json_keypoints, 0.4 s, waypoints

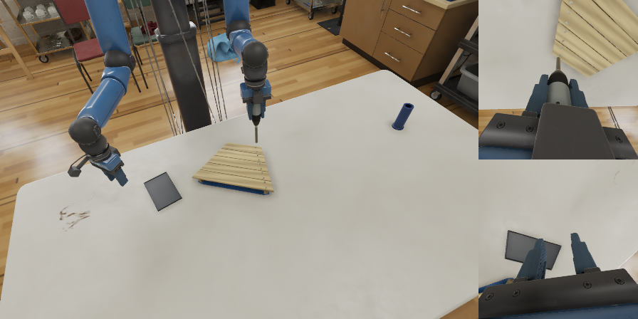R 433 -383 120, 0 0 -100, -76 -65 0, 40. L 429 136 206, 2 0 -100, -22 -98 0, 33. Base. Camera 1100 -166 832, -61 20 -76, 38 92 -6
{"right": {"points": [432.9, -382.8, 240.0, 456.0, -363.1, 120.1, 410.0, -402.0, 120.0]}, "left": {"points": [426.5, 135.9, 326.3, 423.0, 110.3, 206.2, 434.5, 161.7, 206.5]}, "base": [0.0, 0.0, 0.000]}

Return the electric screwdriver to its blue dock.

{"right": {"points": [433.7, -380.1, 240.8, 456.7, -360.8, 120.7, 410.7, -399.6, 120.8]}, "left": {"points": [427.8, 139.1, 326.3, 427.5, 129.2, 206.3, 431.8, 148.7, 206.3]}, "base": [21.4, 77.5, 0.001]}
